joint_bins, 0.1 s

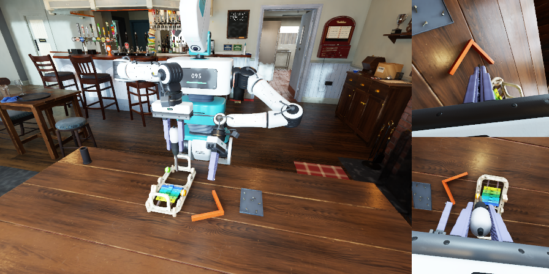R joints 101 4 -92 67 101 -94 63, 510 11 292, 0 0 -100, -1 -100 0, 34. L joints 63 44 -99 131 15 -84 -9, 438 134 116, 66 -4 -75, 72 -25 64, 2. Torso joints 406. Base. Camera 1101 245 644, -88 -18 -45, -20 98 1

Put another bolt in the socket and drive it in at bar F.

128 128 128 128 128 128 128 49 137 119 117 125 127 126 104 1 129 128 128 128
